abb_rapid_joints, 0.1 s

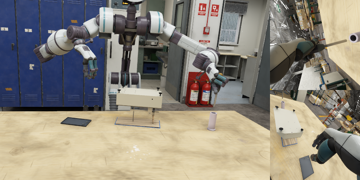R joints 39 58 -16 123 63 -76 9, 602 -300 273, 0 0 -100, 87 50 0, 32, tips 21 32 153, 34 84 155, 9 84 154. L joints 50 62 -43 111 -3 -56 3, 776 470 271, 53 75 -39, -83 56 -5, 0, tips 83 -118 98, 31 -50 94, 8 -50 81. Torso joints 518. Base. Camera 1963 -282 532, -95 18 -24, 17 98 6
T_ROB_R: MoveAbsJ [39.2,58.0,-16.0,123.1,62.5,-75.8,9.2], vmax, fine, tool0;
T_ROB_R: g_MoveTo 32.2;
T_ROB_R: Set_thumb [21.2,31.8,152.9];
T_ROB_R: Set_index [33.5,84.4,154.7];
T_ROB_R: Set_middle [9.1,84.4,154.1];
T_ROB_L: MoveAbsJ [50.1,62.0,-43.4,110.8,-3.2,-56.1,3.0], vmax, fine, tool0;
T_ROB_L: g_MoveTo 0.0;
T_ROB_L: Set_thumb [83.5,-118.0,97.8];
T_ROB_L: Set_index [31.1,-50.5,93.7];
T_ROB_L: Set_middle [7.7,-49.7,81.3];
Set_torso [517.6];
Set_base [0.0,0.0,0.0];

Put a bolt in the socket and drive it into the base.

T_ROB_R: MoveAbsJ [39.1,58.1,-16.0,123.1,62.5,-75.8,9.2], vmax, fine, tool0;
T_ROB_R: g_MoveTo 32.3;
T_ROB_R: Set_thumb [21.4,31.5,152.9];
T_ROB_R: Set_index [33.4,84.5,154.0];
T_ROB_R: Set_middle [9.1,84.4,154.0];
T_ROB_L: MoveAbsJ [50.3,62.0,-43.3,110.9,-2.7,-56.3,2.9], vmax, fine, tool0;
T_ROB_L: Set_thumb [83.6,-117.1,99.1];
T_ROB_L: Set_index [31.1,-49.5,89.7];
T_ROB_L: Set_middle [7.6,-51.1,77.2];
Set_base [0.2,0.0,0.0];
